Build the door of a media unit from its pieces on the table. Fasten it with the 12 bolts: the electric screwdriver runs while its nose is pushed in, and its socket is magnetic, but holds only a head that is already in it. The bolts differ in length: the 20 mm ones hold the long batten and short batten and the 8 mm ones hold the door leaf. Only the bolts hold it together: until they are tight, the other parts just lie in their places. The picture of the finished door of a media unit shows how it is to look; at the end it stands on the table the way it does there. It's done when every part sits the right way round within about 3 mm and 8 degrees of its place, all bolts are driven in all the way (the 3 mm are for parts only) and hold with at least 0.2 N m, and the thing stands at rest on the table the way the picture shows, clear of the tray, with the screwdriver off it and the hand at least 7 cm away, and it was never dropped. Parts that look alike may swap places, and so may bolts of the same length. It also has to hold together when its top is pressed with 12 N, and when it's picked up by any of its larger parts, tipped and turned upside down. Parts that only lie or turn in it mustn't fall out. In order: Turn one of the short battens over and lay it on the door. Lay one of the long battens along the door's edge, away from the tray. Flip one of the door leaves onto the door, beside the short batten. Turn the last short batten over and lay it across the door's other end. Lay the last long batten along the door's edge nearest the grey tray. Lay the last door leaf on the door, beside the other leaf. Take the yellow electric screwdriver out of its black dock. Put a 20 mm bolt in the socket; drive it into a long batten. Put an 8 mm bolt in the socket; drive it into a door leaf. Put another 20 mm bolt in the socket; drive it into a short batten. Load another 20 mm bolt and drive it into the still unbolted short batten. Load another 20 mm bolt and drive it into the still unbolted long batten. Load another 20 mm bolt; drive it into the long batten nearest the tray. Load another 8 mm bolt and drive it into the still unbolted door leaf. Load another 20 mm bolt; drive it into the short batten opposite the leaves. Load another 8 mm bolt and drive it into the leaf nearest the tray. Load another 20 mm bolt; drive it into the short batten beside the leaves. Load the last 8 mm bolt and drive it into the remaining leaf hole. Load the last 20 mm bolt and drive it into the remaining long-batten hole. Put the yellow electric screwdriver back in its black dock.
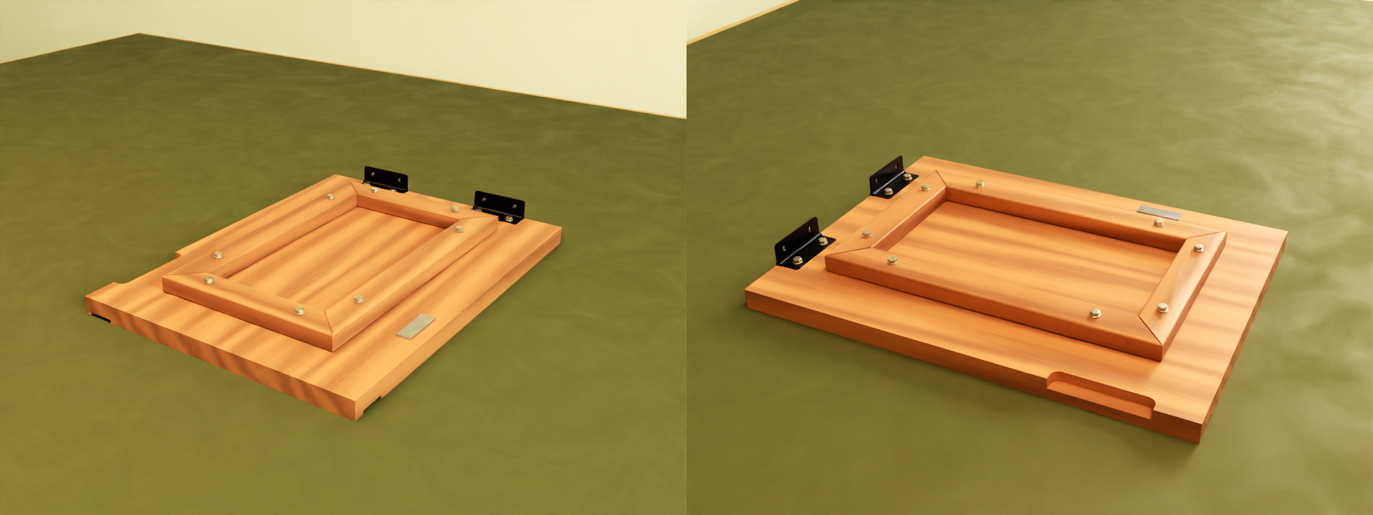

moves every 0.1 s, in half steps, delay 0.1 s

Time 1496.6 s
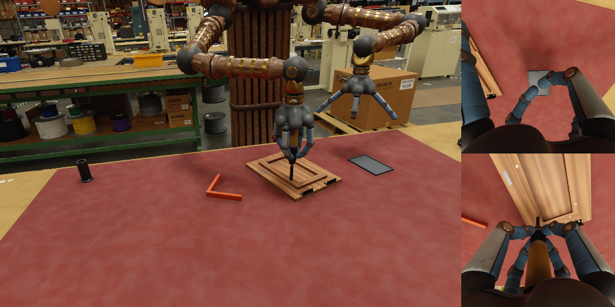C526 R552616472501600498581498442024t500479677i523500677m501522677r480502678e464541530 L628608533500600500544500590005t500512663i646500657m500488663r354500657e707526601

hold
hold
hold
hold
hold
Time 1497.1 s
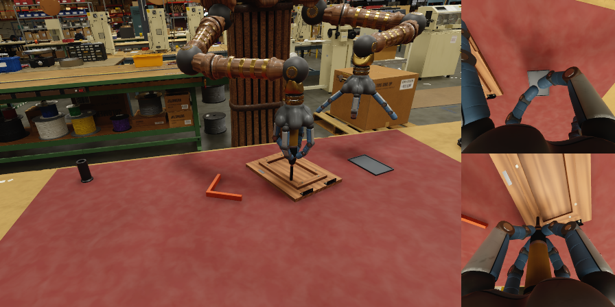C526 R552616472501600498581498442024t500479677i523500677m501522677r480502678e464541530 L628608533500600500544500590005t500512663i646500657m500488663r354500657e707526601

hold
hold
hold
hold
hold
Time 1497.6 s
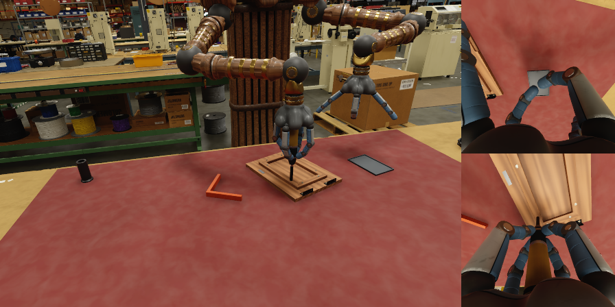C526 R552616472501600498581498442024t500479677i523500677m501522677r480502678e464541530 L628608533500600500544500590005t500512663i646500657m500488663r354500657e707526601

hold
hold
hold
Rr535496475
Ri463505475m492465476r533493477
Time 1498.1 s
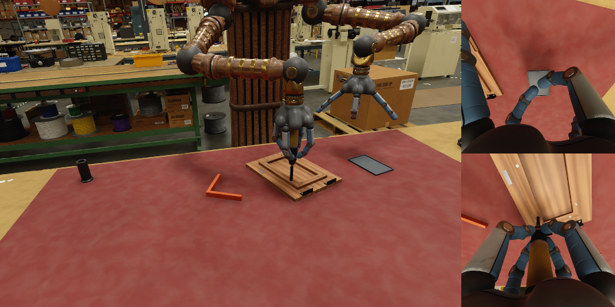C526 R552616472501600498582498442024t500479677i524495678m507522677r482507677e463541530 L628608533500600500544500590005t500512663i646500657m500488663r354500657e707526601

Ri463510475m486465476r531486478
Ri463511475m485465476r530485478
Rr532486477
Rm490465476r535488475
Ri466507477m494465476r537489474
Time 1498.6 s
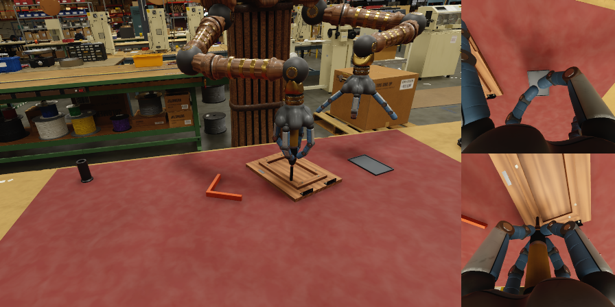C526 R552616472502600498581498442025t500478678i521498677m502522677r479504678e464541530 L629608533500600500544500590005t500512663i646500657m500488663r354500657e707526601

hold
Ri467507477
Ri467508477m494465476
Rr537488474
hold
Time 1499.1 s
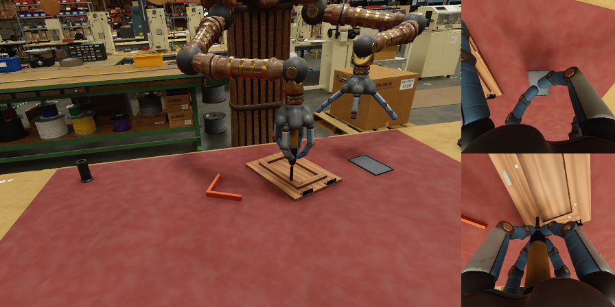C526 R552616472502600498581498442025t500478678i521498677m502522677r479504678e463541530 L629608533500600500544500590005t500512663i646500657m500488663r354500657e707526601

Ri467508477
Rm493465476
Ri467509477r537487473
hold
hold
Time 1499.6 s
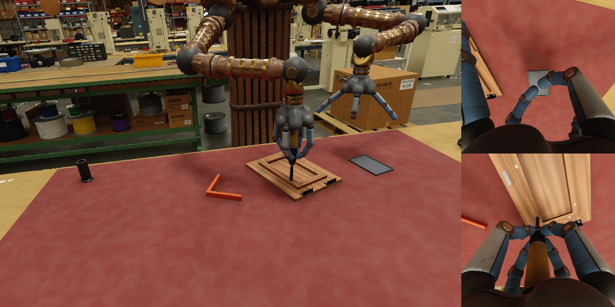C526 R552616472502600498581498442025t500478678i520500677m499522677r478502678e463541530 L629608533500600500544500590005t500512663i646500657m500488663r354500657e707526601

Ri468507478m496465476
Ri470505479m499465476r539491473
Rm501465476
hold
Ri471504480
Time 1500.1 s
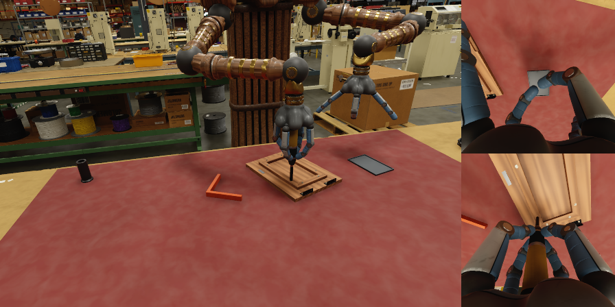C526 R552616472502600498581498442025t500478678i519502676m496522677r476500678e463541530 L629608533500600500544500590005t500512663i646500657m500488663r354500657e707526601

Ri471503480
Rm501465476r540493473
hold
Rt499526483m502465476r540493472
Rt499526484i471503480
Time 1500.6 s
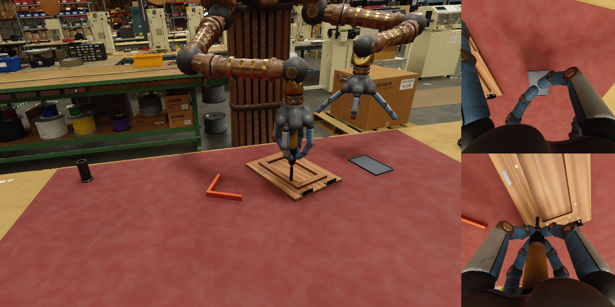C526 R552616472502600498581498442025t500478678i519502676m497522677r477501678e463541530 L628608533500600500544500590005t500512663i646500657m500488663r354500657e707526601

Rt499526484i471502480
Rt499526483
Rt499526483m502465476
Rt499526483
Rt499526483r540494472
R490506503499500494500t498526484i471502481m503465476
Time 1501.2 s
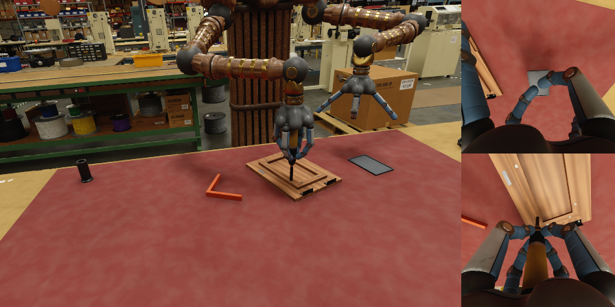C526 R552616472502600498581498442025t500478678i520501677m497522677r477501678e463541530 L629608533500600500544500590005t500512663i646500657m500488663r354500657e707526601

R480496504498500486500t498526484
R470494506497500478500t498526484
R463498507496500470500t498526483i471501480e428536541
R461504507498500468500t498527483
R459506507498500466500t498527483
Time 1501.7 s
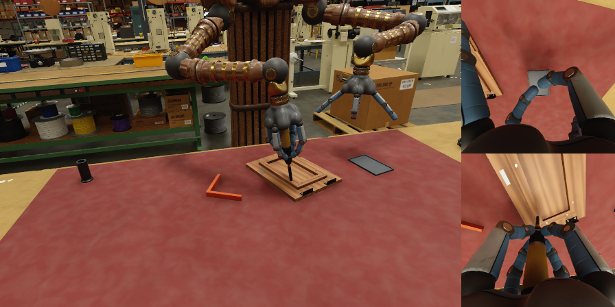C526 R546616472522597496579480442025t500478678i520501677m498522677r477501678e447549539 L628608533500600500544500590005t500512663i646500657m500488663r354500657e707526601

R463506507498500468500t498527483
R468506504497500472500t498527483
R478502503498500480500t498527483i471502481m502465476
R488496503501500488500t498527483r540494471 L500500502
R500486502t497527483e500496498
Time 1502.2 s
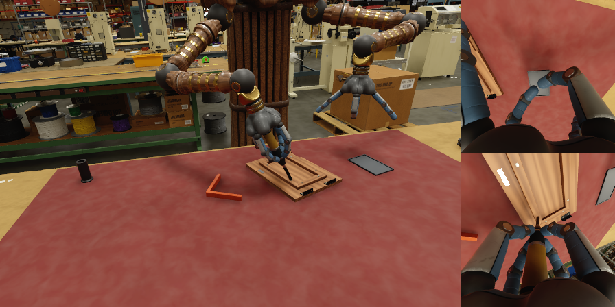C526 R540617473542590494573462443025t500478678i520500677m498522677r477501678e436559550 L628608533500600500544500590005t500512663i646500657m500488663r354500657e707526601

R512474501t497527483
R514472500t497527483m503465476
Rt497527482i472501481
R500494502t497527482
Rt497527482r541494470
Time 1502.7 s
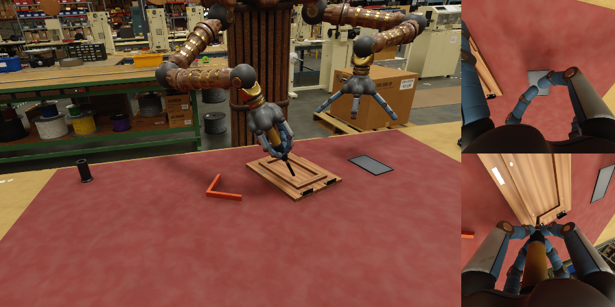C526 R542613473543590495572462442025t500478678i520500677m499522677r477502678e437557549 L628609533500600500544500590005t500512663i646500657m500488663r354500657e707526601

Rt497527482m502466476
Rt497527483i472502482
Rt497527483r540494471
Rt497527483
Rt497527483m503466477
Rt497527482r541493470
Rt497527483
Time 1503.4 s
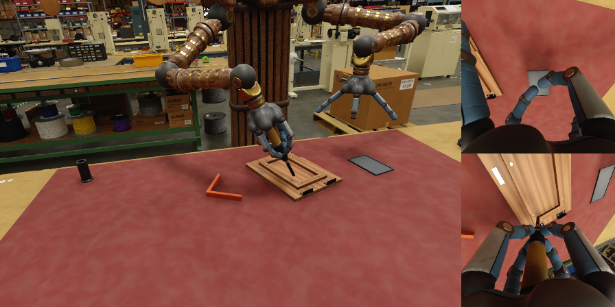C526 R542613473543590495572462442025t500478678i520500677m499522677r477502678e437557549 L628609533500600500544500590005t500512663i646500657m500488663r354500657e707526601

Rt497527482i473502482
Rt497527483r540493471
Rt497527483
Rt497527482i473502483r541493470
Rt496527482
Rt496527482
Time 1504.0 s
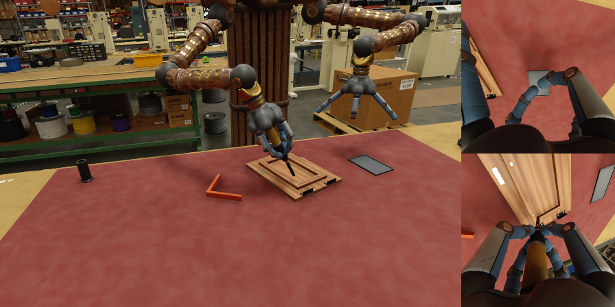C526 R542613473543590495572462442025t500477678i520500677m500522677r478502678e437557549 L628609533500600500544500590005t500512663i646500657m500488663r354500657e707526601

Rt496527482r540493471
Rt496527482i473503483
Rt496527482
Rt496527482r541492470
Rt496527482
Rt496527482i474503483r540492470
Rt496528482i474503484r540492471
Rt496528482r540492470
Rt496528482r541492470
Rt496528482
Rt496528482
Rt496528482r540492470
Rt496528482
Rt496528482i475503484
Rt496528482
Rt496528482m502467478
Rt496528482i475503485r541492470
Rt496528482
Rt496528482
Rt496528482r540491470
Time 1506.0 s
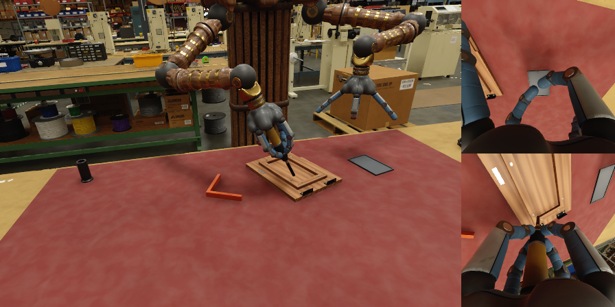C526 R542613473543590495572462442025t500478678i521499677m500522677r478502678e437557549 L628609533500600500544500590005t500512663i646500657m500488663r354500657e707526601

Rt496528482
Rt496528482i475504485
Rt496528482
Rt496528482
Rt496528482
Rt496528482
Rt496528482
Rt496528482
Rt496528482
Rt496528482
Rt496528482i476503486
Rt496528482
Rt496528482m501467478
Rt496528481r541491469
Rt496528481
Rt496528482r540491470
Rt496528482i476504486
Rt496528482
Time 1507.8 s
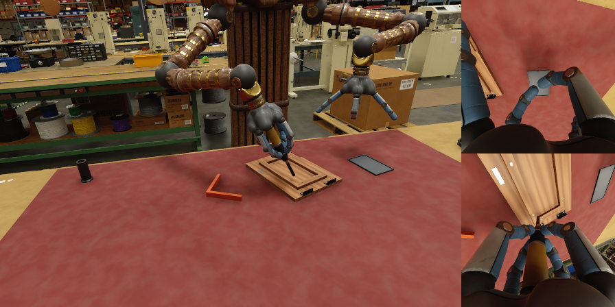C526 R542613473543590495572462442025t500478678i521500677m500522677r478502678e437557549 L628609533500600500544500590005t500512663i646500657m500488663r354500657e707526601

Rt496528482
Rt496528482
Rt496528482i476503486
Rt496528482
Rt496528482
Rt496528482
Rt496528482
Rt496528482
Rt496528482
Rt496528482
Rt496528482
Rt496528482
Rt496528481
Rt496528481
Rt496528481
Rt496528481
Rt496528481
Rt496528481r541491469
Rt496528481
Rt496528481
Rt496528482m502468479
Rt496528482
Rt496528481i477502486
Rt496528481
Rt496528482
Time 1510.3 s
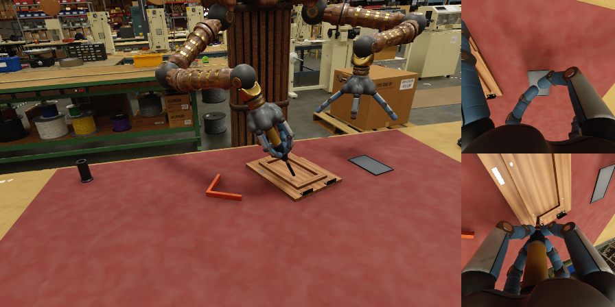C526 R542613473543590495572462442025t500478678i521500677m500522677r478502678e437557549 L628609533500600500544500590005t500512663i646500657m500488663r354500657e707526601

Rt496528482
Rt496528482
Rt496528481
Rt496528482
Rt496528482
Rt496528482m501468479
Rt496528482
Rt496528482i477502487
Rt496528482
Rt496528482
Rt496528482
Rt496528482
Rt496528482
Rt496528481
Rt496528481
Rt496528482
Rt496528482
Rt496528482
Rt496528482
Rt496528482
Rt496528482
Rt496528482
Rt496528482
Rt496528482
Rt496528482
Rt496528482r541490469
Rt496528481
Rt496528481
Rt496528481
